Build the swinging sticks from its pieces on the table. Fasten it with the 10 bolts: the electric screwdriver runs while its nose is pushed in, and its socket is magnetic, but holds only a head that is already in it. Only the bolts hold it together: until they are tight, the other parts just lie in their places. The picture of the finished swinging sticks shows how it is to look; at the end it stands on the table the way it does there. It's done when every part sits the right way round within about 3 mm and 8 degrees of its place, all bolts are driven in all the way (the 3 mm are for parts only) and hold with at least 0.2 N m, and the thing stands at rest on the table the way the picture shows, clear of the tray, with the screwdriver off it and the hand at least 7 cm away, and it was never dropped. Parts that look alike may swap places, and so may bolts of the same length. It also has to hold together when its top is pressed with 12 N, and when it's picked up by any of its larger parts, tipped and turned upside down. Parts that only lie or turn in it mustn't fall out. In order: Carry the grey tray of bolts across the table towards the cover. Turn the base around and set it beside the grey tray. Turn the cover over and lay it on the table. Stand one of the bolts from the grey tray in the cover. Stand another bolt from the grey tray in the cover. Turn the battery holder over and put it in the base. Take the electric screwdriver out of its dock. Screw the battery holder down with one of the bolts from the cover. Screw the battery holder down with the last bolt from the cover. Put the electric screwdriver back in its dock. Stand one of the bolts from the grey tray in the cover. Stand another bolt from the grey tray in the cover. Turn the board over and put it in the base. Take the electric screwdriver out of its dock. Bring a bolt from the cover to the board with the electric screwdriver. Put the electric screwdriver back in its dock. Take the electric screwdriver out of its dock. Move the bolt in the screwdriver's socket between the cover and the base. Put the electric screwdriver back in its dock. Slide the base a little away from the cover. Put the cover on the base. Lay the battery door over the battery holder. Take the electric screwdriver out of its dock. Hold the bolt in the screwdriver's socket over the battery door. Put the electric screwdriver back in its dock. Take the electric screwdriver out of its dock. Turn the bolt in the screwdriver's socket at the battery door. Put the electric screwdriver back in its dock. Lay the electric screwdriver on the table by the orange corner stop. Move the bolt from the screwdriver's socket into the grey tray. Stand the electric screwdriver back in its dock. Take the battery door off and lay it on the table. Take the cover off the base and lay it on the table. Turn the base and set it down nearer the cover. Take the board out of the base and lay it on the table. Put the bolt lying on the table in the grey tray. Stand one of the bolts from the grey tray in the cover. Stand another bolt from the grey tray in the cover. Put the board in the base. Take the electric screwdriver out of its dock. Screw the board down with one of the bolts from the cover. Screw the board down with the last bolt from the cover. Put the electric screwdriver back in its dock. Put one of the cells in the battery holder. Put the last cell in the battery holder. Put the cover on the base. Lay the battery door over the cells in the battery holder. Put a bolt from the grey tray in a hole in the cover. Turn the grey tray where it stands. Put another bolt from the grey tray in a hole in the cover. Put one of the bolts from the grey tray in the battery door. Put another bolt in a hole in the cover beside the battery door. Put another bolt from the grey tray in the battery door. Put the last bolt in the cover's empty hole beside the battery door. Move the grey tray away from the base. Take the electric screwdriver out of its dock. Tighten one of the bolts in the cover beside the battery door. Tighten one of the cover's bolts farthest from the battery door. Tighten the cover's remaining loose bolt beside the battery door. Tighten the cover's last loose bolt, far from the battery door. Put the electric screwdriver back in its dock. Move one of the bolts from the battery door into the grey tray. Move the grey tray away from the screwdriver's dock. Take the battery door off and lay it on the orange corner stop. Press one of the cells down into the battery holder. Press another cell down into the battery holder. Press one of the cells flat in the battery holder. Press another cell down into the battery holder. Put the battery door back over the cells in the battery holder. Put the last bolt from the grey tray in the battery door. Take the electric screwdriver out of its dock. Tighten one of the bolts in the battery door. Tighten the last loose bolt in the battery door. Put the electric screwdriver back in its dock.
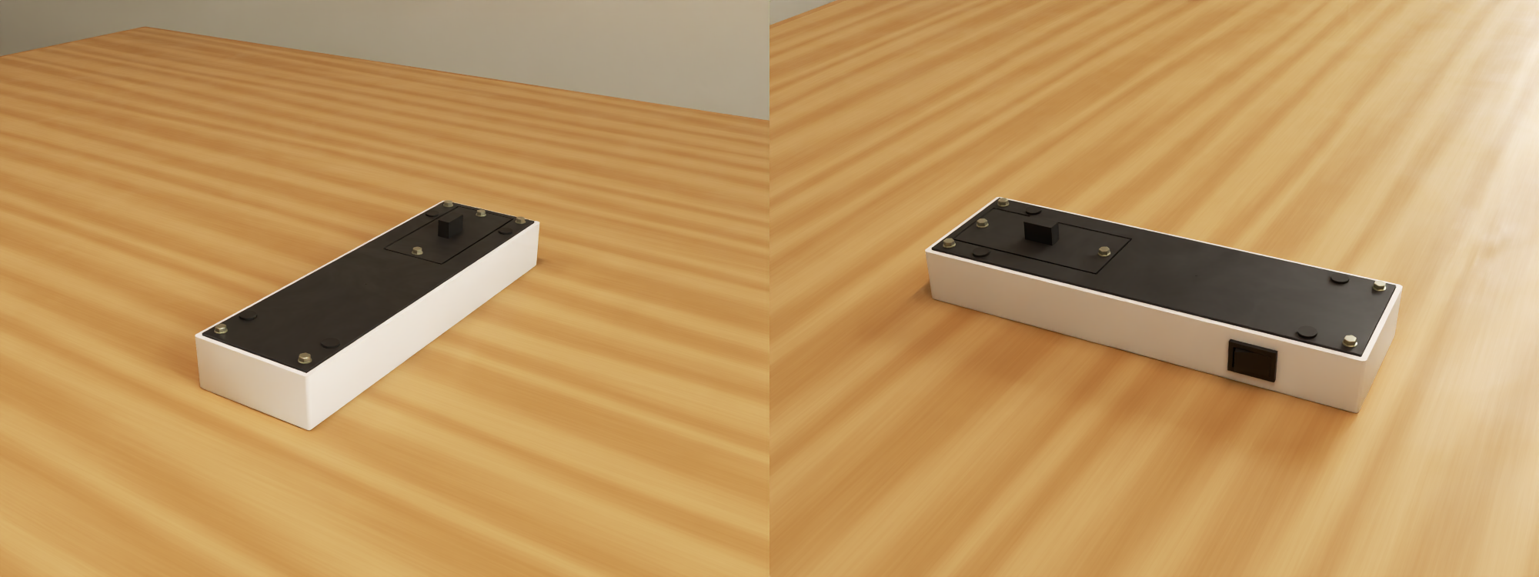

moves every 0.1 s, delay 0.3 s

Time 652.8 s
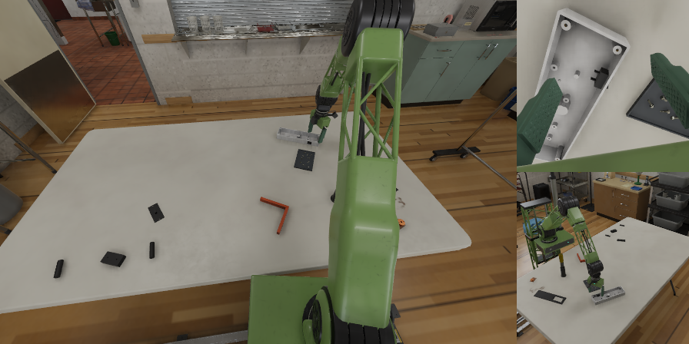C548 R581674476498600500545501410094e569527396 E502548

R525500482489477497500
R525500483486478497500
R524500483483479496500
R523499482481480496500
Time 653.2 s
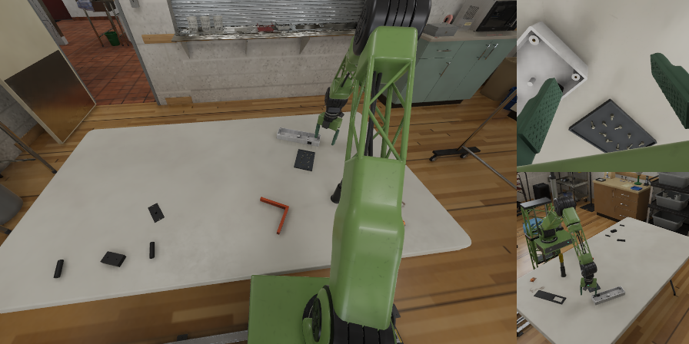C548 R593674469502600492577493436094e575526394 E502548

R522500482479480497500
R522499483478481498503
R522498484478483499500
R523497484477483500500
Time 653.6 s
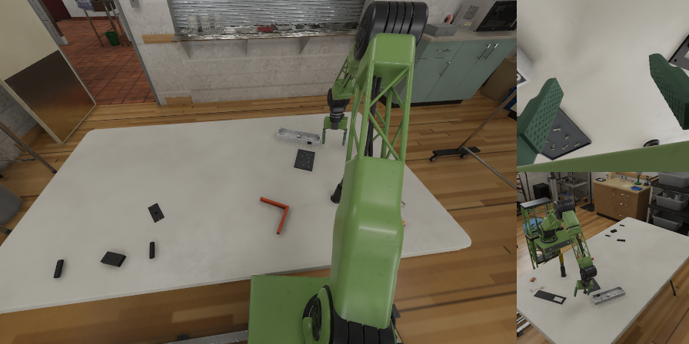C548 R604674460513595471592478468092e578531398 E502548

R523497485476484501500
R522497485475485502500
R522495484475486503500
R521495485475487504500
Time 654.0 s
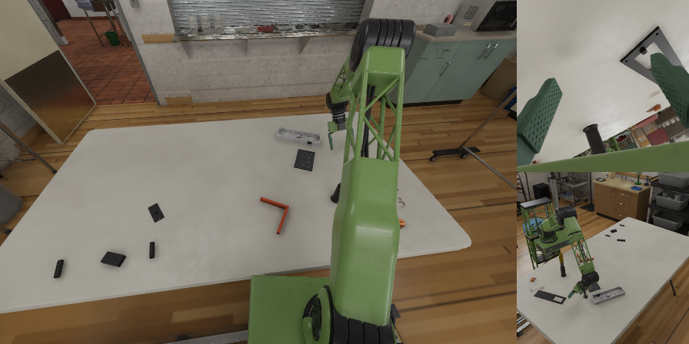C548 R614673452525581447596473504095e580541404 E502548

R520495486476489504500
R517496489480491504500
R512496492485494503500
R508497496490496501500
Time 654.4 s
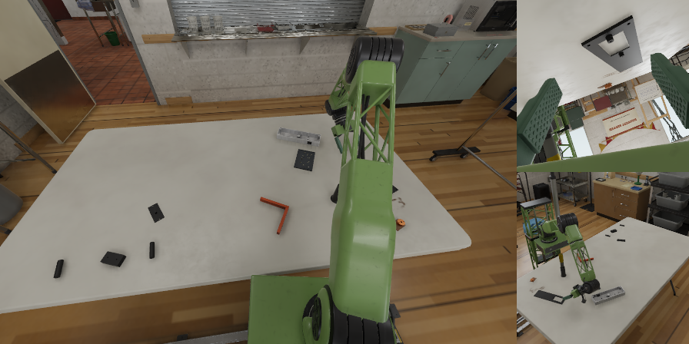C548 R624671445535559427593486534095e583552410 E502548

R504500498495498500500
hold
R501500499499500500500
hold
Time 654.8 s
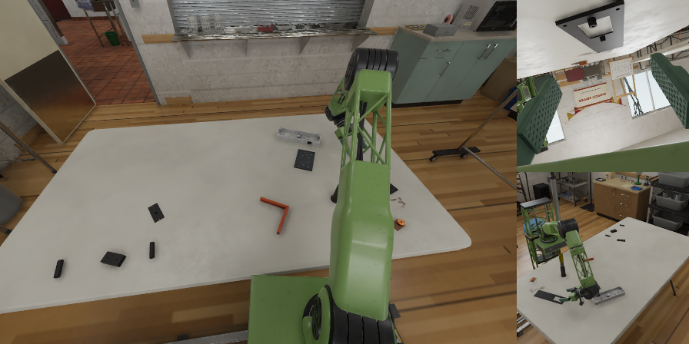C548 R630669441541543420589500545095e585559413 E502548

hold
hold
hold
hold
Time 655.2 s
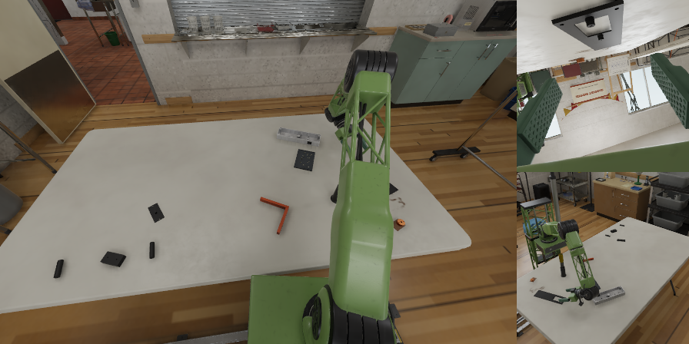C548 R630670441541541419589501546095e585560413 E502548

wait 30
R500503499500500500494
R502511495
R503518492501499500494
R504521491
R503520492500499500500
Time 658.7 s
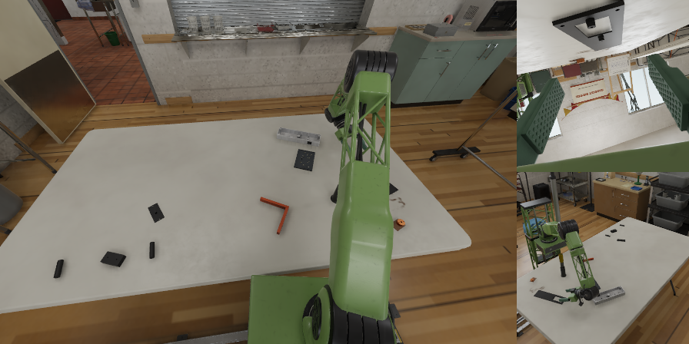C548 R630671441541541419589501546089e585560414 E502548

R502517495
R501512498
R501509500
R500508501
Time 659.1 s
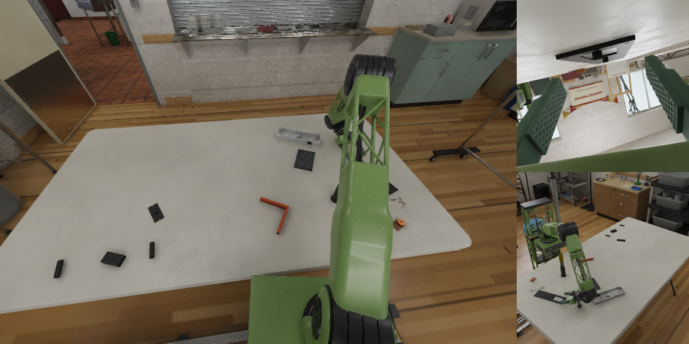C548 R632680437542542419588501547083e587564415 E502548

R500506500
R500504500
R500503500
hold
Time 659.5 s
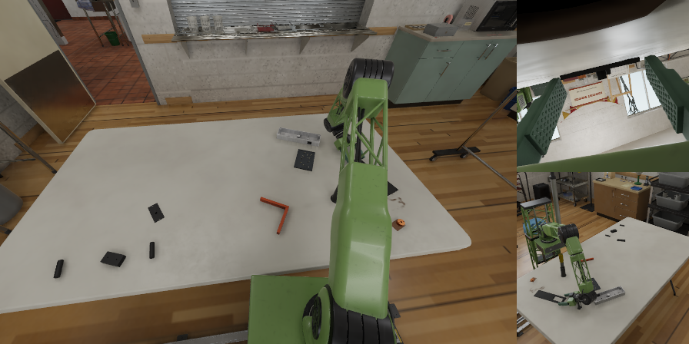C548 R632683437542542420588501547083e587567416 E502548

R500503500501500500490
R500503500501500500490
R500503500501500500490
R501502500501500500489
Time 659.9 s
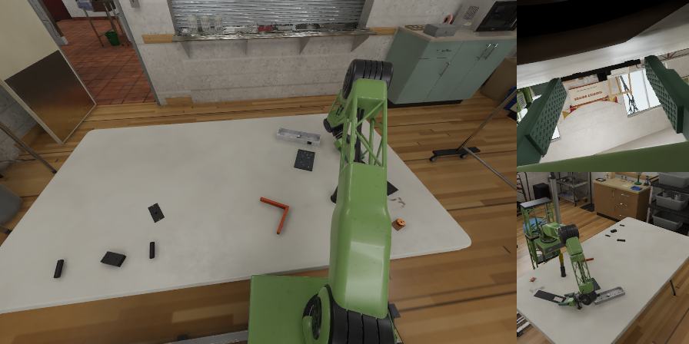C548 R632684437542541419588501547083e587568417 E502548

hold
hold
hold
hold
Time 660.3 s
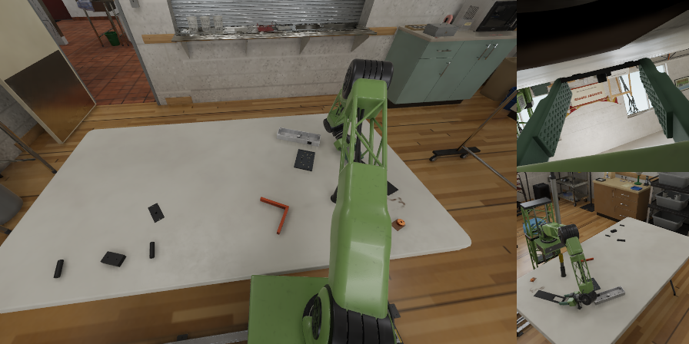C548 R632684437543541420588501547070e587568416 E502548

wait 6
R500495500
R500483500
R500470501501500499500
R500463503502501496500
R500465505505503490500
R499472508510504483500
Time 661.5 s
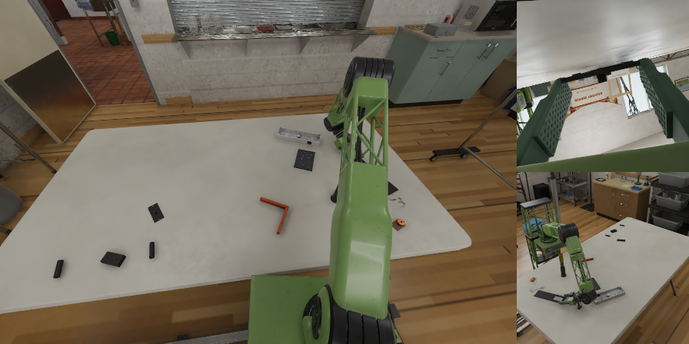C548 R632681437543542420588500547070e587565415 E502548

R498479510513505479500
R498480511515505478500
R497482511516505478500
R496484511516505478500
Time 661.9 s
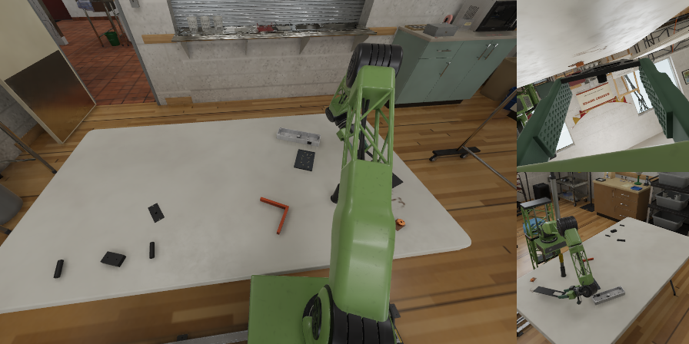C548 R632666439546543422589482542070e584554411 E502548

R496486511516505479500
R497488510517505479500
R496489510518505479500
R496491511518506480500
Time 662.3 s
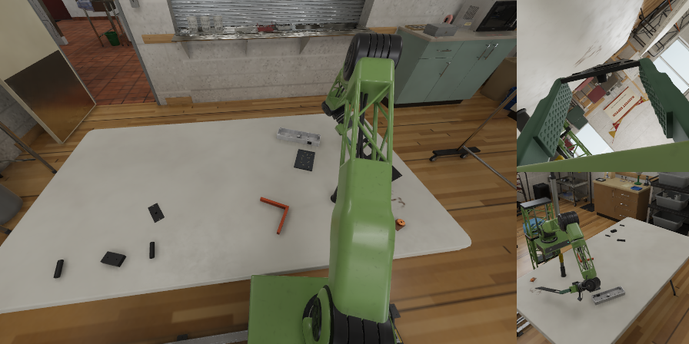C548 R630658444554544429579445526070e579548408 E502548

R496491511519506480500
R496491510519505480500
R496490510519505481500
R496491511520505482500
